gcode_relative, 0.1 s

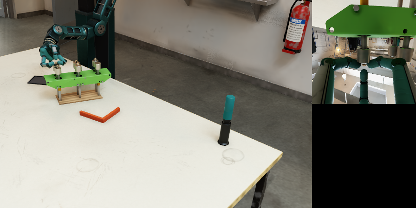R 251 -560 952, 92 -34 -18, 38 78 49, 18, tips 0 -18 135, 15 9 135, -15 8 136. Base. Camera 1596 -1465 1572, -56 69 -46, 76 65 5

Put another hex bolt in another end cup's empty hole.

G91 G1 X-0.4 Y1.0 Z1.0 A0.0 B0.0 C0.0 S25.7
M100 (thumb) 0.0 -0.7 1.1
